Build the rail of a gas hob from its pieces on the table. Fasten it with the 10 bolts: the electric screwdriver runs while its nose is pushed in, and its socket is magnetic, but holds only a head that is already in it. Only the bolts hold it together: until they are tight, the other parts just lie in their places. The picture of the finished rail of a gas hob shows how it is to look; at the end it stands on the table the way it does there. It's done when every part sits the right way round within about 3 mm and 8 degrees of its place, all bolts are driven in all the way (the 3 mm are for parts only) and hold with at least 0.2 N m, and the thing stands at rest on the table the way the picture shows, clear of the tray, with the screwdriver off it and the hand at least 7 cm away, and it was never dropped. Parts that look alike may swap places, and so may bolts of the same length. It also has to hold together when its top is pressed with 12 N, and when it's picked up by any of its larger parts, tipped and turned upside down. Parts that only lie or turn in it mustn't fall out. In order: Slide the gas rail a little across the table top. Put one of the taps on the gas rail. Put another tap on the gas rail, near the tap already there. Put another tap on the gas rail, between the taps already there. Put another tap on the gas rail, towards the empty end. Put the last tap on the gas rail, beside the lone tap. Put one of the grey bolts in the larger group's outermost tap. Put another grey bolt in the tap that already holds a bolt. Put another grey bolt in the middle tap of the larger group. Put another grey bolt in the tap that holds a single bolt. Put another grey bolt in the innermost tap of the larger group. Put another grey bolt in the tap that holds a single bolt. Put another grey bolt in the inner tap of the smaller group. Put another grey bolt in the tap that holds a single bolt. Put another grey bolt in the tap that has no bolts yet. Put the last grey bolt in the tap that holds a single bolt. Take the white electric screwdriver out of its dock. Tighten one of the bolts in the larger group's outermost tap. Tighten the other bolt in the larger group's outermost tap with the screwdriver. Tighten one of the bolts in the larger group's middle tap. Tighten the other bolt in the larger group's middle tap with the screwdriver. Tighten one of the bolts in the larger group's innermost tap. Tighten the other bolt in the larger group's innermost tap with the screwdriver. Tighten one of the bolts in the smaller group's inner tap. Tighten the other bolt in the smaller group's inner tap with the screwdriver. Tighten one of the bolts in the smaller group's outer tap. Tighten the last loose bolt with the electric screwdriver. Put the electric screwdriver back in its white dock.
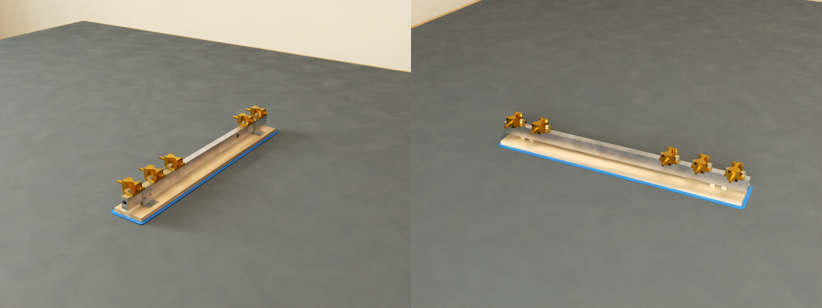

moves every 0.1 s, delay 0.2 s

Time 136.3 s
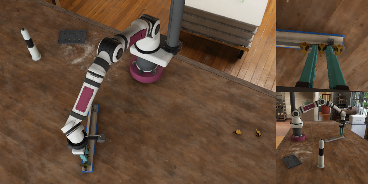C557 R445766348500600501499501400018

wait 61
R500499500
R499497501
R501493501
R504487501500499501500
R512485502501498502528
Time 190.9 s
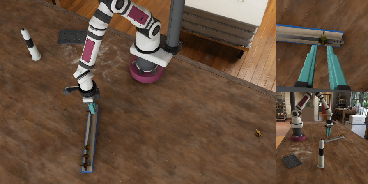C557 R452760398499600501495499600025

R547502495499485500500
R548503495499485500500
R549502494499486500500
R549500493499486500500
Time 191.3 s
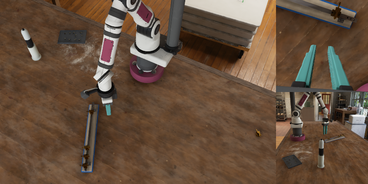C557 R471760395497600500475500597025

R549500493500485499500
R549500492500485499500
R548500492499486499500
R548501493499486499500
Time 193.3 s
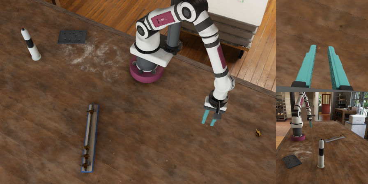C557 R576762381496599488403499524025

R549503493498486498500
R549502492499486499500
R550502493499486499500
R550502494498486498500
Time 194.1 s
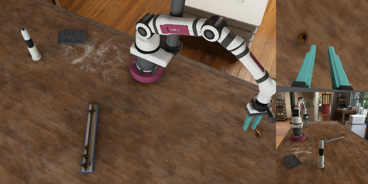C557 R617764376502599485401499484025

R513509498
R507506499499499499500
R503503499
hold
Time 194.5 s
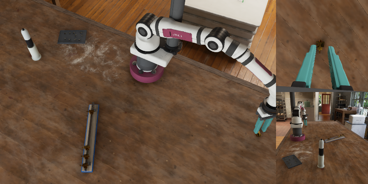C557 R625767375504599484403500476025

hold
hold
hold
hold
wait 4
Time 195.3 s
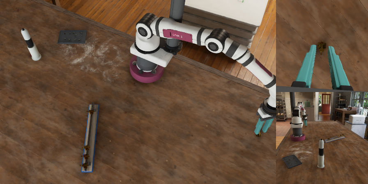C557 R626768375505599483403501476025

hold
R500501500
R500503500
R500505500
R500508500
R500510500
R500508500
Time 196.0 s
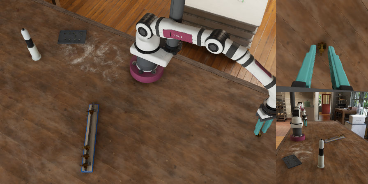C557 R626770375505599484403501476025

R500504500
hold
hold
R500500500500500500475
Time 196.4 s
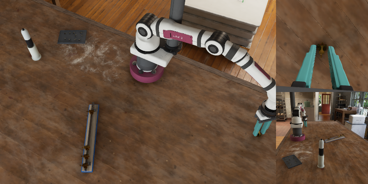C557 R626772375505599483403501476025

hold
hold
hold
hold
hold
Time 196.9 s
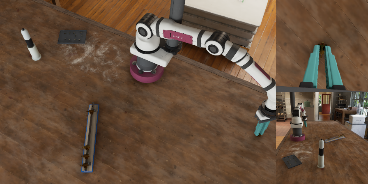C557 R626772375505599483403501476010

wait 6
R499497501
R499494501
R496489501500503500500
R490485502501507500500
R480485504502514499500
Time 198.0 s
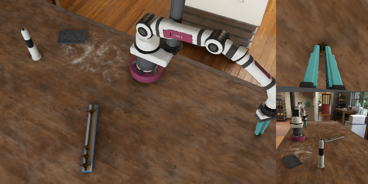C557 R624769375505598483402501479010

R470488507503523498500
R460492510503531498500
R453495512504536498500
R451497512504538499500
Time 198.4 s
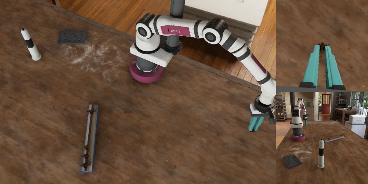C557 R613765378504599485401505510010

R449498510504538499500
R449499508504538499500
R449500508504539498500
R450500509503539499500
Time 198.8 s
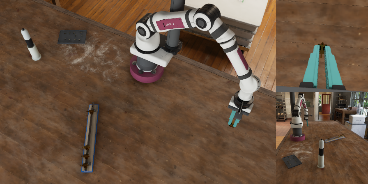C557 R588763382501599490427508568010

R452498510503539499500
R453498509503539499500
R452499509504539499500
R450499508503539499500
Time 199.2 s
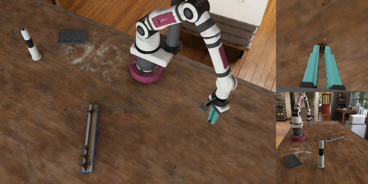C557 R570763386500600493470507595010

R449499507503540499500
R450498507503540500500
R450497508503539500500
R450497509503539500500
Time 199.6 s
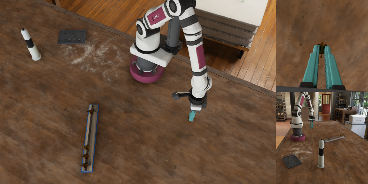C557 R548762389500600498529502596010

R450498508503539500500
R450498507503540500500
R450498507503539500500
R465499505502527501500
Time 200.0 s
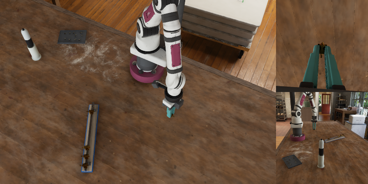C557 R526761393503600501578497563010

R485500502501512502500
hold
hold
R500500500
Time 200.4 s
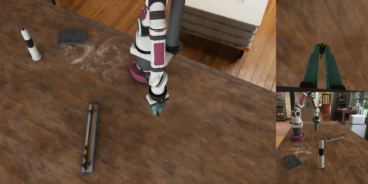C557 R517761394502600502591497542010

hold
R499500500
R484499503501512499500
R463498507502528499500
R452498509503537499500
R450498509504540500500
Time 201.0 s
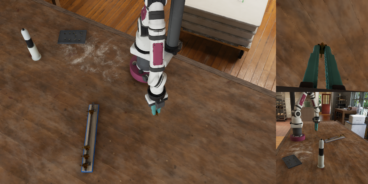C557 R512760395504600503595495530010

R451498509504540501500
R452498509504539501500
R452498509504539500500
R451498510504540500500
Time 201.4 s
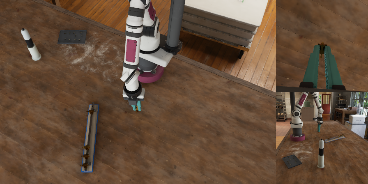C557 R491759399509600504595493471010

R451499511504540500500
R450501510505539500500
R449500510505539500500
R450499510505539500500
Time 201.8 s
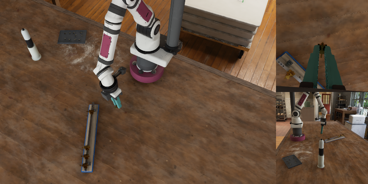C557 R470759403514599503562493422010

R456500509504534500500
R465502506504527500500
R476504503503519500500
R487505502501510500500
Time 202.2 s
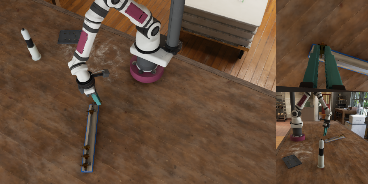C557 R450759407517599501513499401010

R494503501500504501500
hold
hold
hold
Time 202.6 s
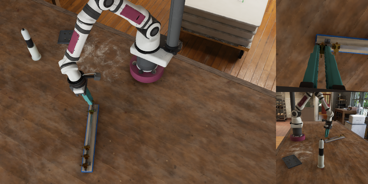C557 R445760408517599500500501400010

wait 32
R500501500
R500503500
R500506500
R500509500
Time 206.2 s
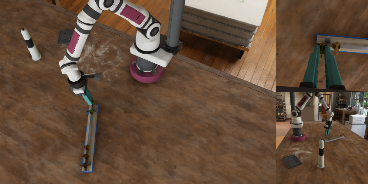C557 R445761408517599501500501400010

R500510500501500500500
R501508500
R500506499
R499504499
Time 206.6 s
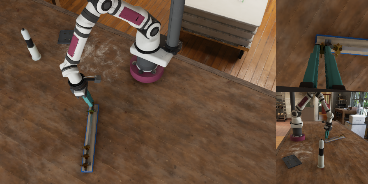C557 R445765408517599502500502400010

R499503500
R500503501
R501503501
hold
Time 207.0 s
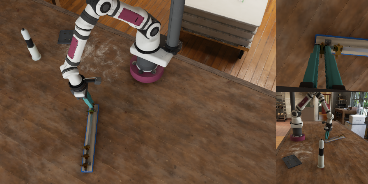C557 R445766408517599501500501400010

R501504501
hold
R501503501
hold
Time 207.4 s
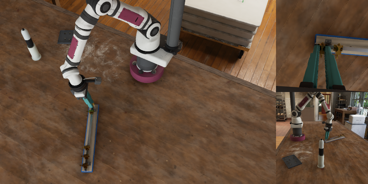C557 R445766408517599501500501400010

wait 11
R501503500501500499500
R501504500502501497500
R501504500503500497500
R502503501503500497500
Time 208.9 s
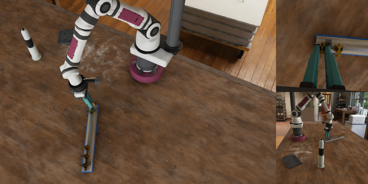C557 R445766408518598502500503400010

hold
R503503502
hold
R503503503
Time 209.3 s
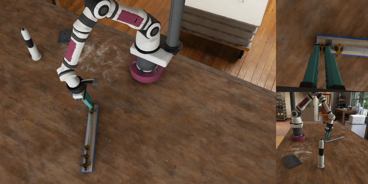C557 R445766408521598505499505400010

hold
R503503503499500501500
R503503503498500502500
R502503502499500502500
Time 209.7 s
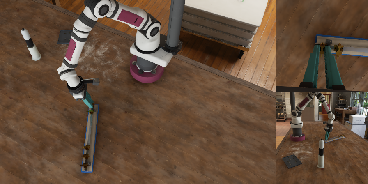C557 R445766408520598504499504400010

R502503501499500501500
R501503500
R500503499
hold
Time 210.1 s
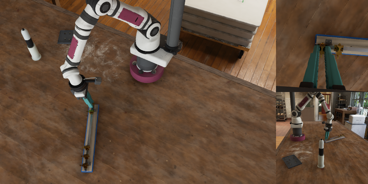C557 R445766408517599501499501400010

hold
hold
hold
hold
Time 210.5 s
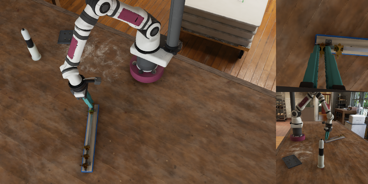C557 R445767408517598501499501400010

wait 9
R501502499500500499500
R501503500501500497500
R501503500502500496500
R502503500502500496500
R503503501501500497500
